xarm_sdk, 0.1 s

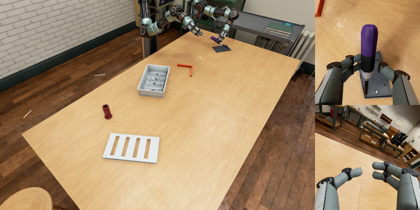R 701 -400 364, 92 -14 -36, 6 -87 49, 20, tips 0 -19 129, 12 18 131, -12 18 131. L 612 152 80, -16 -47 -87, -55 77 -31, 24, tips 0 22 145, 12 -20 147, -12 -20 146. Base. Camera 1206 -1407 877, -45 52 -72, 76 65 -1
right.set_servo_cartesian([701.3, -400.3, 363.5, 126.4, -52.7, 50.9])
right.set_gripper_position(132)
right.move_thumb(0.0, -19.1, 129.0)
right.move_index(11.5, 17.6, 130.8)
right.move_middle(-11.5, 17.5, 130.8)
left.set_servo_cartesian([611.5, 151.6, 79.8, -160.2, -22.5, -152.3])
left.set_gripper_position(164)
left.move_thumb(0.0, 21.6, 145.3)
left.move_index(11.5, -19.8, 146.5)
left.move_middle(-11.5, -19.8, 145.8)
base.move(0.0, 0.0, 0.0)

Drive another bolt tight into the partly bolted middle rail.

right.set_servo_cartesian([701.0, -400.3, 363.7, 126.4, -52.7, 50.9])
right.move_thumb(0.0, -18.4, 129.0)
right.move_index(11.5, 17.2, 130.7)
right.move_middle(-11.5, 17.2, 130.8)
left.set_servo_cartesian([599.2, 150.2, 85.7, -160.1, -22.7, -152.5])
left.set_gripper_position(65)
left.move_thumb(0.0, -1.4, 135.4)
left.move_index(11.5, 0.0, 138.6)
left.move_middle(-11.5, -2.8, 139.6)
